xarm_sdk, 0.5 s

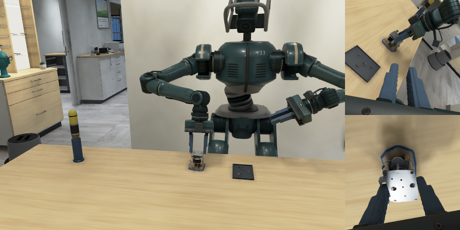R 477 -197 70, 26 -2 -97, -4 100 -4, 44. L 443 88 200, 8 -92 -38, -84 -27 47, 15. Base. Camera 1529 -83 530, -94 -19 -28, -19 98 -3
right.set_servo_cartesian([477.2, -196.8, 70.4, -177.9, 14.8, -177.0])
right.set_gripper_position(337)
left.set_servo_cartesian([442.8, 87.9, 200.3, 129.2, -52.6, -27.9])
left.set_gripper_position(114)
base.move(0.0, 0.0, 0.0)

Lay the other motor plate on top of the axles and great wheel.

right.set_servo_cartesian([476.1, -196.8, 68.8, -177.9, 14.8, -177.5])
right.set_gripper_position(260)
left.set_servo_cartesian([442.7, 87.7, 200.3, 129.1, -52.7, -27.8])
